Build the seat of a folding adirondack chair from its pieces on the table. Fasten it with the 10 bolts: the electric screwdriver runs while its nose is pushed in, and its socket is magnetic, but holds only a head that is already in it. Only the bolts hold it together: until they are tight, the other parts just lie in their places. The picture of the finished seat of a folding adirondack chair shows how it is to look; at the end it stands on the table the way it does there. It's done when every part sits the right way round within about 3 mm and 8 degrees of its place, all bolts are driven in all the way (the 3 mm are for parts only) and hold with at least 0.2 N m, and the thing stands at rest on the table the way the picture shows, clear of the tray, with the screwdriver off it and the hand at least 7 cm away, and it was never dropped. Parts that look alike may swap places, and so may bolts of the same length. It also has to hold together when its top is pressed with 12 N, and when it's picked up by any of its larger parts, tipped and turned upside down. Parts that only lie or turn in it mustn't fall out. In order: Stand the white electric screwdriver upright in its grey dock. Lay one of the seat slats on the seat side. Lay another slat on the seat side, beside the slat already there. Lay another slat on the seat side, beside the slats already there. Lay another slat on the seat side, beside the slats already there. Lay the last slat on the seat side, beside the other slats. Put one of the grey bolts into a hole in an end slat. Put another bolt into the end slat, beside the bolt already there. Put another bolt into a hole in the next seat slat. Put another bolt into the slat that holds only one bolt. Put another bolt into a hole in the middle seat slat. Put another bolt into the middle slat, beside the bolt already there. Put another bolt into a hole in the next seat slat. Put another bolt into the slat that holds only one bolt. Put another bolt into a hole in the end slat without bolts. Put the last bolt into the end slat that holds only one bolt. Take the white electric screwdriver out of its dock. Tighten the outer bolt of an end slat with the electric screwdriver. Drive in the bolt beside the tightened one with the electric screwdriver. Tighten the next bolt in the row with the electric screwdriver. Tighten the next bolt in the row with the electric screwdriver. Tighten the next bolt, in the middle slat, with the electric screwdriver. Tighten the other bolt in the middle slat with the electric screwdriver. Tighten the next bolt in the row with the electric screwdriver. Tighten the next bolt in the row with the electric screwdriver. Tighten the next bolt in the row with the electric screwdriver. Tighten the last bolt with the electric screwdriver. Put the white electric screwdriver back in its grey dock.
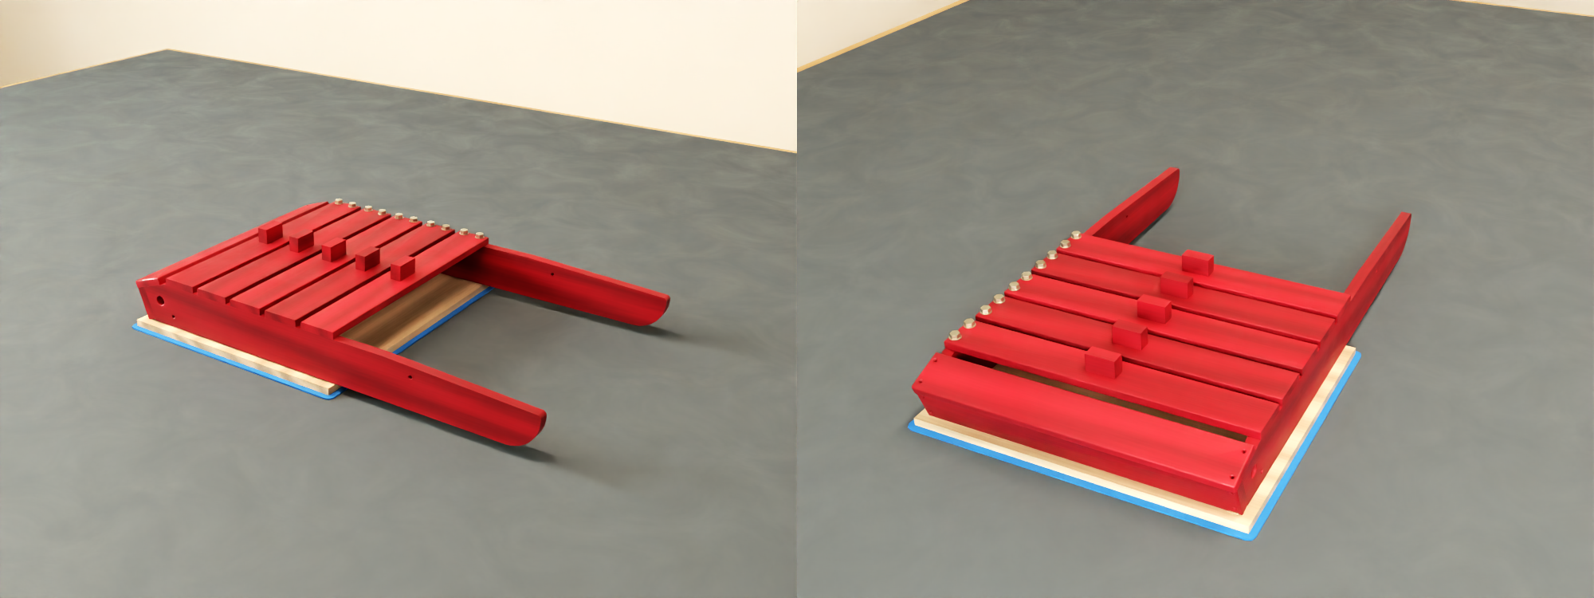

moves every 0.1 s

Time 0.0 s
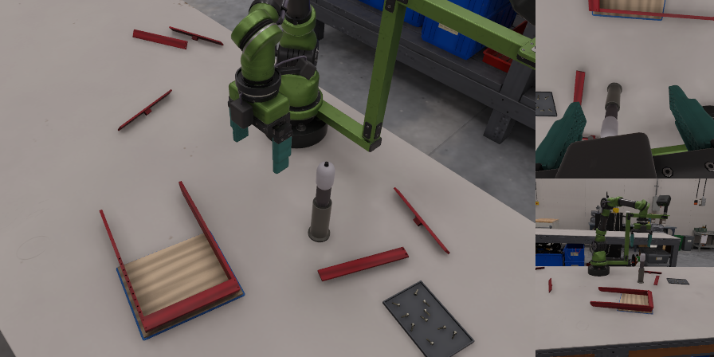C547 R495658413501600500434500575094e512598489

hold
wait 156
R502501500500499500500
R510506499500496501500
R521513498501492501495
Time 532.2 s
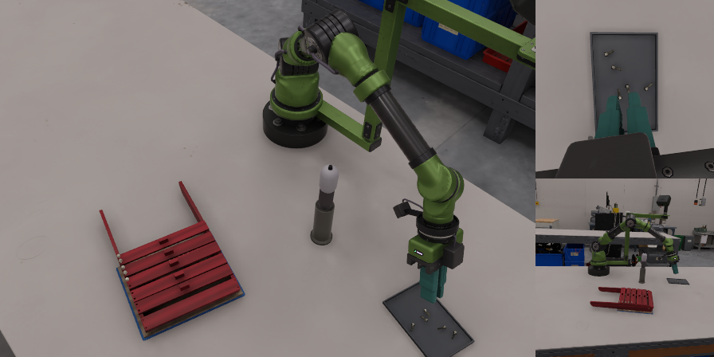C547 R574713374507593464422483439011e527624450

R512523496e502516488
R501516497
R498507499
hold
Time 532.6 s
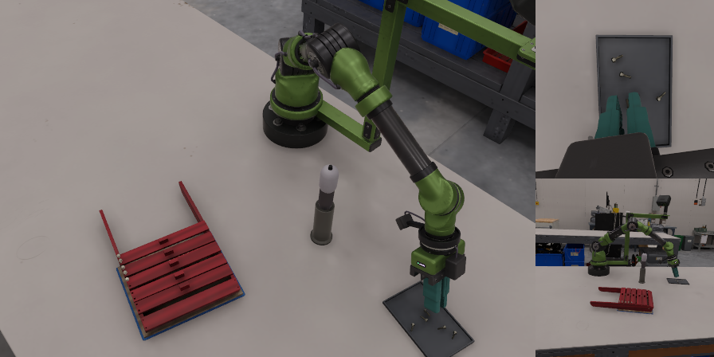C547 R576719373509593464422483439011e527629446

hold
R500500500
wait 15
R500502500
R499507499
R498511499
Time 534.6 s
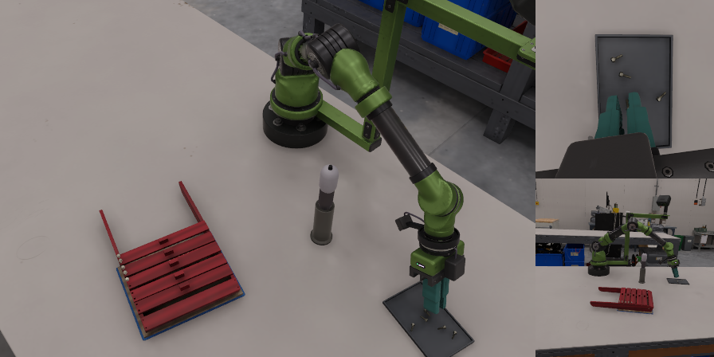C547 R575720373508593464422483439011e527629446

R499510499
R499508499
R499507499
R499506500
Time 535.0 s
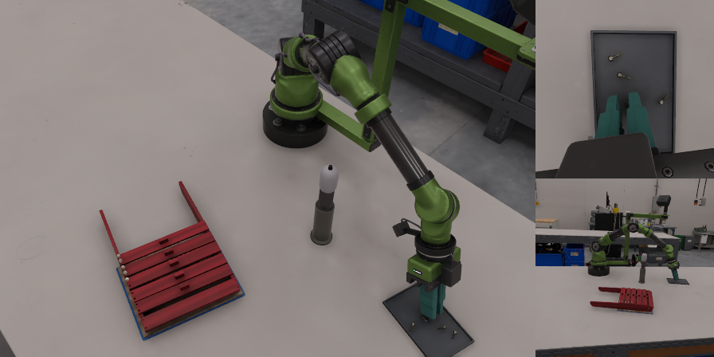C547 R575724372509593464422483439011e528631445

hold
hold
R500501500500499500489
hold
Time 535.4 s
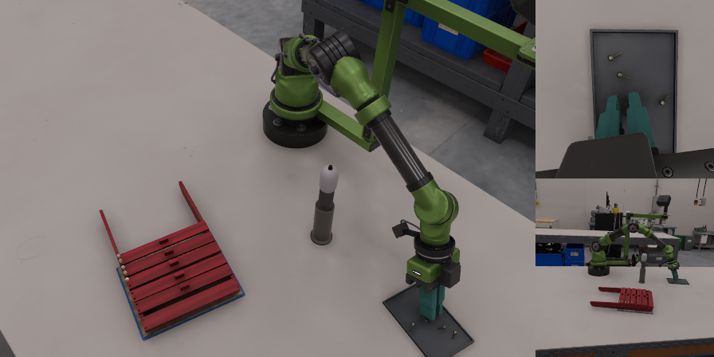C547 R575725372509593464423483439011e528631445

hold
hold
hold
hold
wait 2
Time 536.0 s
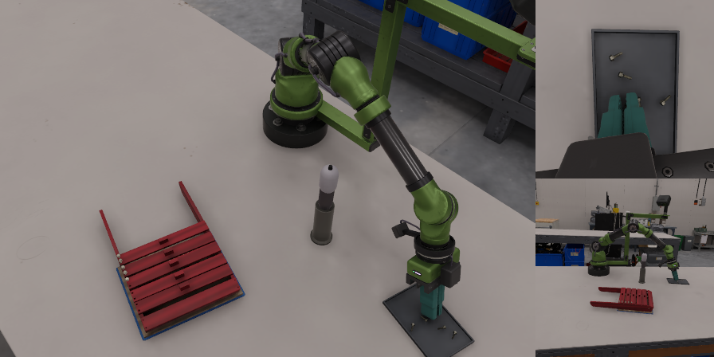C547 R575725372509593464423483438006e527631445

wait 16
R499498500
R498488499
R495476499500502500500
R483468500500507500500
